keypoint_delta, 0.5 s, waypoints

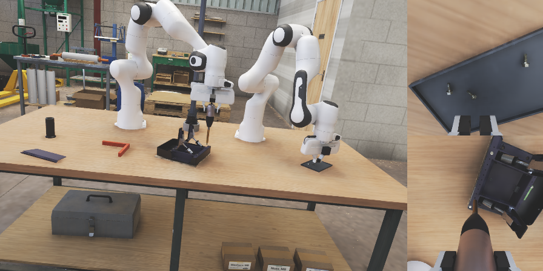R 65 293 1355, 0 100 -2, -100 0 3, 37. L 607 490 1358, 0 100 0, 94 0 34, 9. Camera 527, 3 30 95, 99 -10 0

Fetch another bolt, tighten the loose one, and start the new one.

R502512500491500500509500500 L494498502506500483494500516
